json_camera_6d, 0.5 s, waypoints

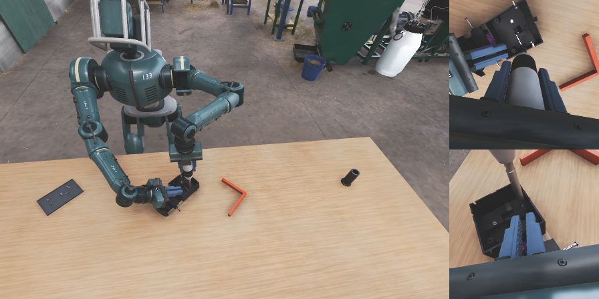R -193 172 889, 70 5 71, 50 67 -55, 8. L -141 72 819, -7 65 76, 99 -7 15, 37. Base. Camera 863, 6 -65 -75
{"right": {"position": [-0.193, 0.172, 0.889], "rotation": [0.505, -0.737, -0.448, 0.499, 0.673, -0.545], "gripper": 0.008}, "left": {"position": [-0.141, 0.072, 0.819], "rotation": [-0.149, -0.756, 0.638, 0.987, -0.071, 0.146], "gripper": 0.037}, "base": [0.000, 0.000, 0.000]}

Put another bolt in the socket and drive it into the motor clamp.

{"right": {"position": [-0.194, 0.174, 0.891], "rotation": [0.509, -0.735, -0.447, 0.497, 0.676, -0.544], "gripper": 0.009}, "left": {"position": [-0.139, 0.075, 0.817], "rotation": [-0.150, -0.755, 0.638, 0.987, -0.072, 0.147], "gripper": 0.000}, "base": [0.000, 0.000, 0.000]}
